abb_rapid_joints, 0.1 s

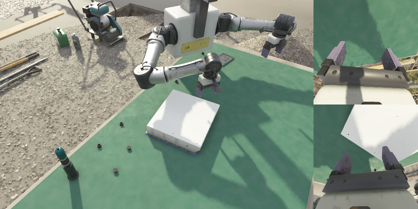R joints 84 41 -70 108 90 -107 69, 498 -188 146, 0 0 -100, -5 -100 0, 79. L joints 90 52 -63 113 102 -115 64, 449 264 231, 0 0 -100, 0 100 0, 94. Torso joints 146. Base. Camera 1149 -766 878, -65 29 -70, 42 91 -1
T_ROB_R: MoveAbsJ [84.0,41.2,-69.6,107.6,90.4,-107.0,68.6], vmax, fine, tool0;
T_ROB_R: g_MoveTo 79.1;
T_ROB_L: MoveAbsJ [90.4,52.0,-62.8,113.1,101.8,-115.0,63.8], vmax, fine, tool0;
T_ROB_L: g_MoveTo 94.0;
Set_torso [145.9];
Set_base [0.0,0.0,0.0];

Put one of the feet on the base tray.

T_ROB_R: MoveAbsJ [84.4,49.4,-72.2,110.8,91.1,-103.9,66.5], vmax, fine, tool0;
T_ROB_R: g_MoveTo 39.1;
T_ROB_L: MoveAbsJ [89.8,52.3,-63.0,113.5,101.3,-114.5,63.6], vmax, fine, tool0;
Set_torso [153.0];
Set_base [0.0,0.1,0.0];
